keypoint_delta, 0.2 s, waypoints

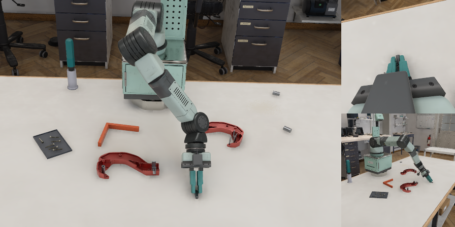R 141 1070 1142, 5 71 -70, -100 0 -6, 11. Camera 1091, 3 56 83, 100 -5 0

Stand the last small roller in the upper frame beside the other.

R500489499495500501504500501
